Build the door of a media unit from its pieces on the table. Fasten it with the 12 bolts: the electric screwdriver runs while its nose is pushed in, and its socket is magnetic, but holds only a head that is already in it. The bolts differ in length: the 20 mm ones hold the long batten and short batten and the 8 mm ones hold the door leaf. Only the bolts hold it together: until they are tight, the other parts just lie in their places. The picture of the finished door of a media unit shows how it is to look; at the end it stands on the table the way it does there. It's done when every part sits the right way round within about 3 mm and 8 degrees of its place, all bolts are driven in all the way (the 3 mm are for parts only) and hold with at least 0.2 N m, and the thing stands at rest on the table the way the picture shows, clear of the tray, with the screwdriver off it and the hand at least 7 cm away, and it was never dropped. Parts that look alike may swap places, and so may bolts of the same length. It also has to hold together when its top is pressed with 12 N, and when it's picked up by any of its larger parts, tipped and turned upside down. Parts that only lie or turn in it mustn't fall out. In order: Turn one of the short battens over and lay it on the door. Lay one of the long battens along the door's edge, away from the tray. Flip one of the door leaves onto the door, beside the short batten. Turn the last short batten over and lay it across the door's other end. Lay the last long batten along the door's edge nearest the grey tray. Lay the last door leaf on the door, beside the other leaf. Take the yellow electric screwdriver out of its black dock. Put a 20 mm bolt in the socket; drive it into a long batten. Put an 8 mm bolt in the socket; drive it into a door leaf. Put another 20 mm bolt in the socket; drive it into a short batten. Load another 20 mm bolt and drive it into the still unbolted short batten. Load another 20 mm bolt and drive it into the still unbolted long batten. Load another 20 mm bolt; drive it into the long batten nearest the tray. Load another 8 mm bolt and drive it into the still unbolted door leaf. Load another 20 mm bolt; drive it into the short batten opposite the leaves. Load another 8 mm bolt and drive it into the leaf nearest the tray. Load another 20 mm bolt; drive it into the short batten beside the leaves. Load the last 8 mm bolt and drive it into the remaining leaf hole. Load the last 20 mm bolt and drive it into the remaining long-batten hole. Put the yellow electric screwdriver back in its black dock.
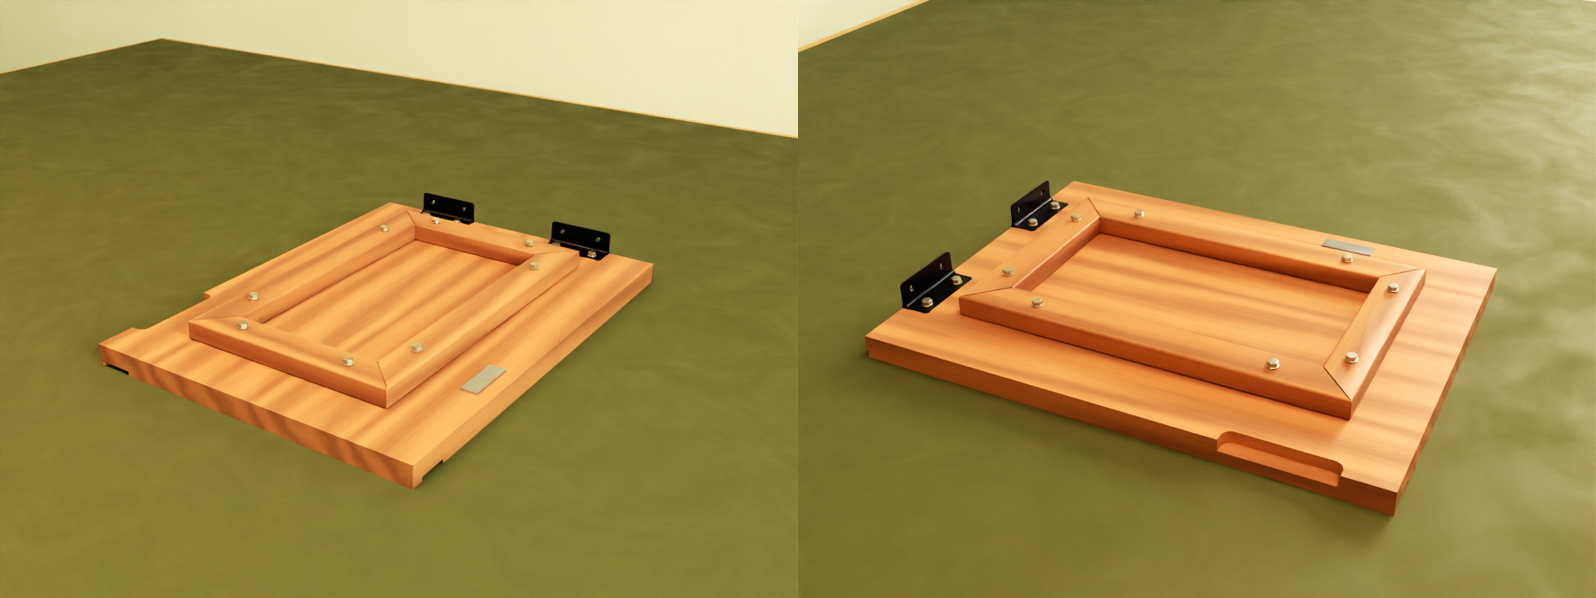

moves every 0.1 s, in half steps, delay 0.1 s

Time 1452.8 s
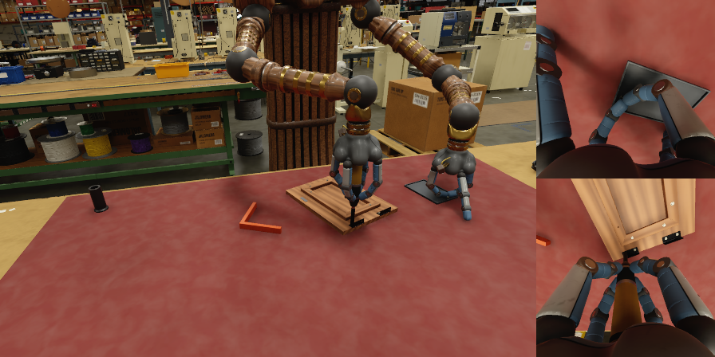C526 R559620455501600499581499441024t500479677i523500677m501522677r480502678e481537525 L649650494500600500400500504000t500508661i636500666m500492661r363500665e681570594

Rt499526483 L500478502i493500505r507500505e505486491
Rt499526483 L500466500t500498499r506500504
Rt499526483 L500458500i498500501r506500503
Rt499526483 L498462500i498500501r503500502
Rt499526484 L498472502i498500501r503500501
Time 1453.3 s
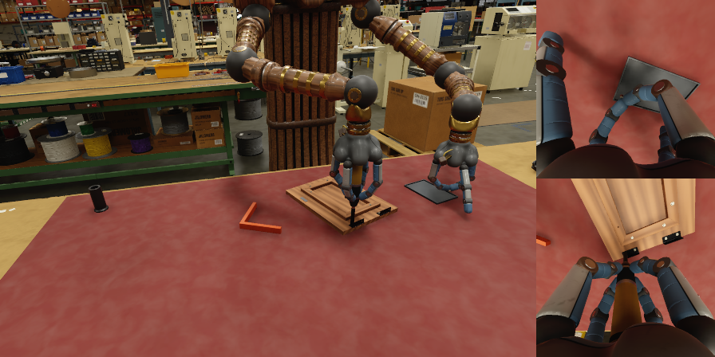C526 R559620455501600499581499441024t500479677i523500677m501522677r480502678e481537525 L649642494500600500400500504000t500508662i630500670m500493662r374500672e684566593

Rt499526484 L498484502i497500502r504500502
Rt499526483 Li497500502r503500501
Rt499526483
Rt499526483 Li499500500
Rt499526483
Rt499526483
Rt499526483 Li498500501
Rt499526483
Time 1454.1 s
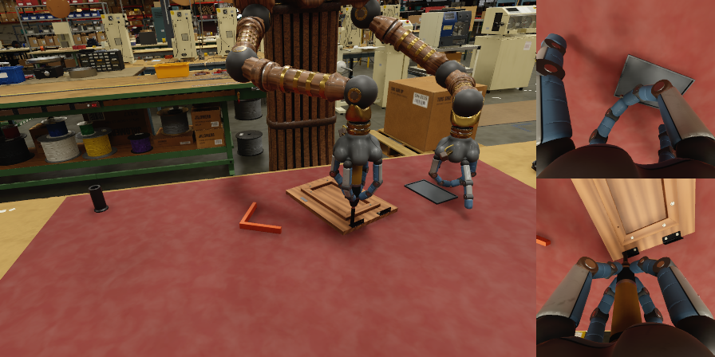C526 R559619455501600499581499441024t500479677i523500677m501522677r480502678e481537525 L649640494500600500400500504000t500508662i625500673m500493662r377500673e684566593

Rt499526483
Rt499526483
Rt499526483
Rt499526483
Rt499526483
Rt499526483
Rt499526483 Lm501503498
Rt499526483 L498496500
Rt499526483 L496488500
Rt499526483 L496478502500502500500
Rt499526483 L493464505500506504500e507484493
Rt499526483 L487450510501510508500
Rt499526483 L476440519500522514500
